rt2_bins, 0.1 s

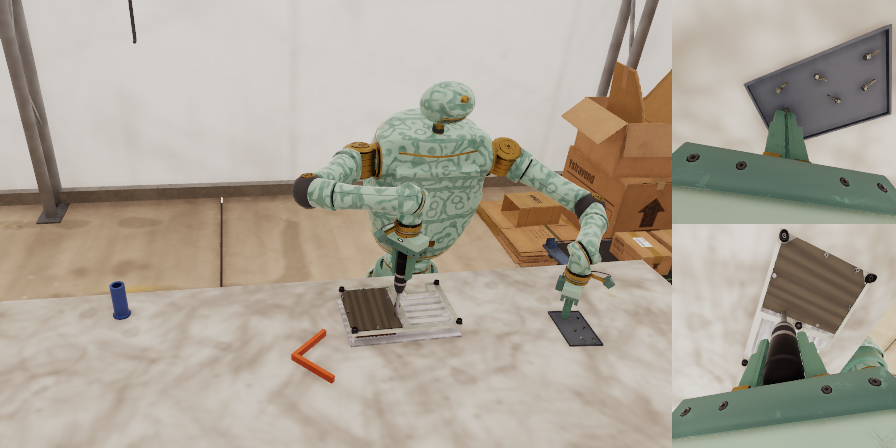R 527 -206 191, 0 -1 -100, -82 -57 0, 34. L 543 302 15, 0 0 -100, 77 -64 0, 2. Base. Camera 1696 -625 1013, -86 17 -49, 17 98 4

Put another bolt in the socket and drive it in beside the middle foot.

0 128 128 128 128 128 128 255 128 128 128 128 128 128 254 128 128 128
